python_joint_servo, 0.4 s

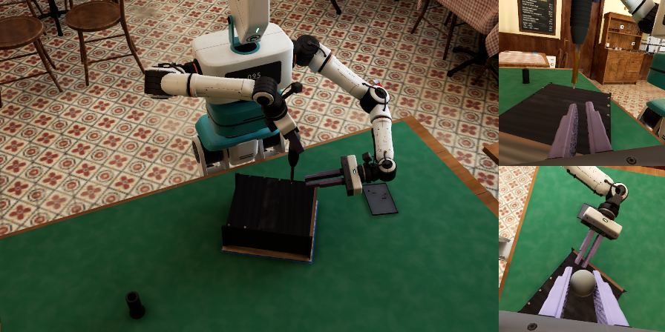R joints 127 21 -108 85 -42 70 146, 457 19 1127, 0 41 -91, 100 1 0, 33. L joints 59 39 -71 67 -30 82 -85, 459 74 941, -33 -93 -17, -93 28 25, 15. Torso joints 347. Base. Camera 1446 -502 2160, -66 24 -71, 36 93 -2
right.servo_j([2.223, 0.373, -1.876, 1.490, -0.735, 1.227, 2.550])
right.gripper.move(0.033)
left.servo_j([1.032, 0.684, -1.238, 1.162, -0.518, 1.437, -1.481])
left.gripper.move(0.015)
torso.move(0.347)
base.move(0.000, 0.000, 0.000)

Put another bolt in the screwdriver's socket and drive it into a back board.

right.servo_j([2.157, 0.480, -1.907, 1.440, -0.772, 1.277, 2.403])
right.gripper.move(0.001)
left.servo_j([1.239, 0.858, -1.379, 1.317, -0.617, 1.421, -0.849])
